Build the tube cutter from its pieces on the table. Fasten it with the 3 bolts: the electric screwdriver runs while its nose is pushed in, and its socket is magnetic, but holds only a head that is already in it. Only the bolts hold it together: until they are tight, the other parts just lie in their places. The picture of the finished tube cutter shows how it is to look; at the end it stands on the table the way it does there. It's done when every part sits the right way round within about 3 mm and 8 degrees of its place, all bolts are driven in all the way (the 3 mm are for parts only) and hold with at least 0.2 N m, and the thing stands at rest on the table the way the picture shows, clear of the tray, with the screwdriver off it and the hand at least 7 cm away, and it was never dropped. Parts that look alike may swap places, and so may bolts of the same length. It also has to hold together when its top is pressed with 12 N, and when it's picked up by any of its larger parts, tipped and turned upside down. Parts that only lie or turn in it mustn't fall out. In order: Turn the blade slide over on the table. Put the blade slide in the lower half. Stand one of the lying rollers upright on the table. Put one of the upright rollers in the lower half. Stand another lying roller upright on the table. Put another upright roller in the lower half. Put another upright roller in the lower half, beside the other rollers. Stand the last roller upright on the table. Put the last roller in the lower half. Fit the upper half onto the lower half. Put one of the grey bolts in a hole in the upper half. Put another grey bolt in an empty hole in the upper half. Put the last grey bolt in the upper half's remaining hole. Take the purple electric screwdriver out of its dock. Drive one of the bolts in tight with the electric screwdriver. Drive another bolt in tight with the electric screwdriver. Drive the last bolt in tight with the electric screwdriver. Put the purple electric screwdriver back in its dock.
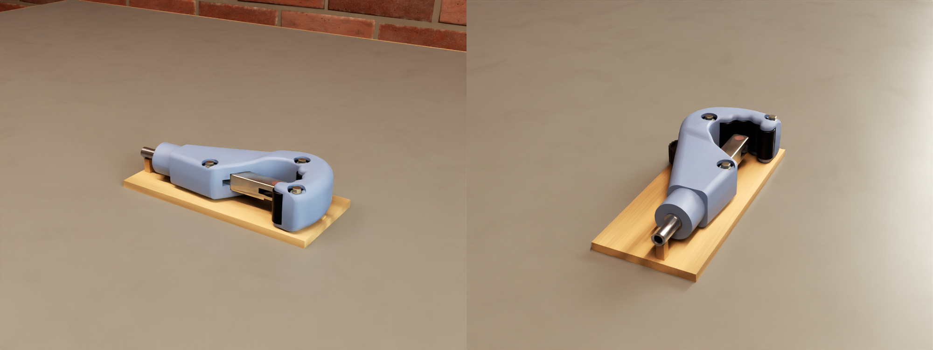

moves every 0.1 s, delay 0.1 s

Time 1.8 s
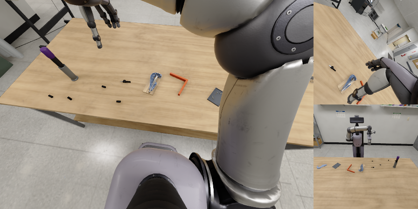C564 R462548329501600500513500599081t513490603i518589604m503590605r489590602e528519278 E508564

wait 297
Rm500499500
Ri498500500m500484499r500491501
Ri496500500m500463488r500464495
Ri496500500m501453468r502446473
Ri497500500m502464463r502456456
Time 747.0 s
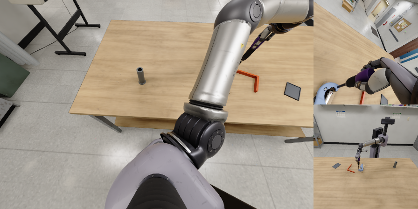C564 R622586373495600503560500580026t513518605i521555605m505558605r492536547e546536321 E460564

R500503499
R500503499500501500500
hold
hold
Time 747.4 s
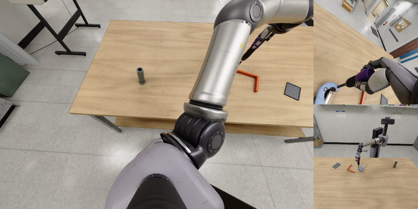C564 R622586373495600503560500580026t513518605i521555605m505558605r492536547e545536321 E460564

hold
hold
R500503500
hold
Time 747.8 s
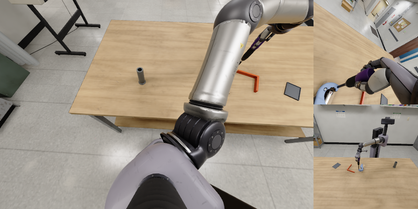C564 R622586373495600503561500580026t513518605i521555605m505558605r492536547e545536321 E460564

hold
R499503499499501500500
hold
hold
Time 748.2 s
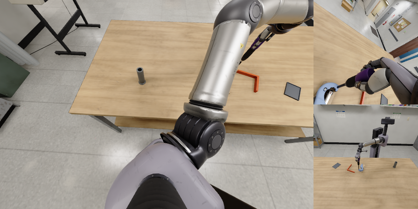C564 R622587373495600503561501579026t513518605i521555605m505558605r492536547e545536321 E460564

hold
hold
hold
hold
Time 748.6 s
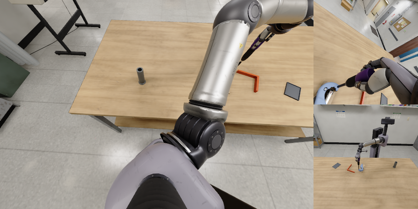C564 R622587373495600503561501579026t513518605i521555605m505558605r492536547e545536321 E460564

hold
R500499500t508532489i497487495m499486494
Rt507532488
hold
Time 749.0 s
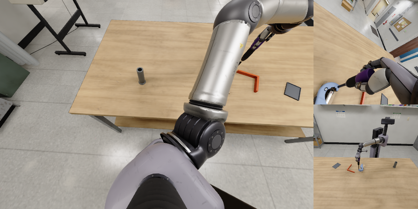C564 R622586373495600503561501579026t512517605i521555605m506557605r492536546e545536321 E460564

hold
Rt505531489i497485494
R500501499500500500500m499485494
Rt504531489
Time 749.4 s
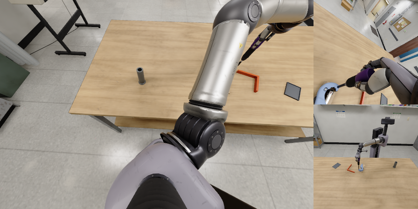C564 R622586373495600503561501579026t514518604i520555605m506558605r492536547e545536321 E460564

hold
hold
hold
hold
Rt503531489
hold
hold
hold
hold
hold
hold
Rt502531489
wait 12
Rt502531489
hold
hold
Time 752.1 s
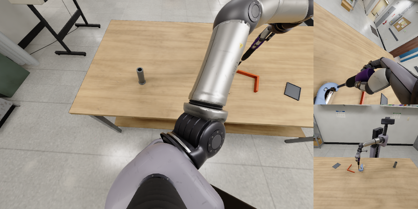C564 R622586373495600503561501579026t514518604i520555605m506557605r492536547e545536321 E460564

Ri498485495
hold
hold
hold
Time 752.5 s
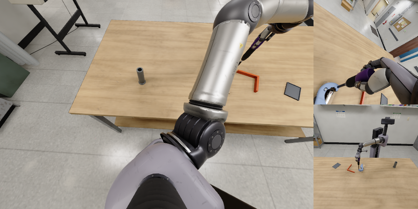C564 R622586373495600503561501579026t514518604i521555605m506557605r492536547e545536321 E460564

hold
R499500499
R499499500
R499497499
R499494499
R500490499t502531489
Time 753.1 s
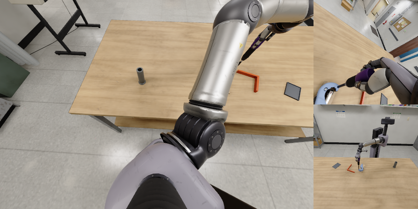C565 R622586373495600503561501579026t514518604i521555605m506558605r492536547e545536321 E460564

R499486499
R498482499
R498482499
R499484500
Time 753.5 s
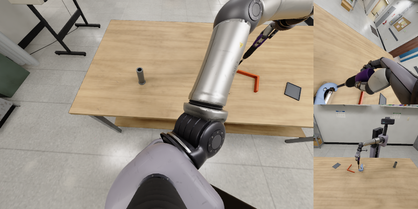C565 R622582373495600503561501579026t513518604i521555605m506558605r492536547e545535320 E460564

R499487500
R499491499
hold
hold
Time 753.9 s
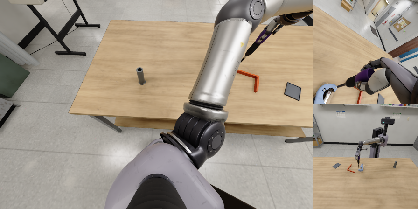C565 R622578373495600503561501579026t513518604i521555605m506558605r492536547e545535320 E460564

hold
hold
R498498499
hold
Rt503531489
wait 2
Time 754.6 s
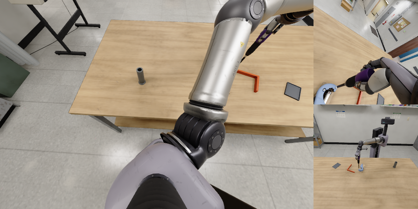C565 R622578373495600503561501579026t513518604i521555605m506558605r492536547e545535320 E460564

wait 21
Rt504531489
hold
hold
Rt503531489i497484494
hold
hold
hold
hold
hold
hold
hold
hold
hold
hold
hold
hold
hold
Rt502531489
hold
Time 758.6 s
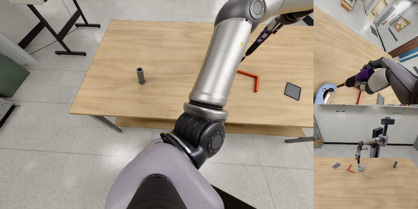C565 R622578373495600503561501579026t514518604i521555605m506558605r492536547e545535320 E460564

hold
hold
Rt503531489
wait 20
R499496499
R499494499
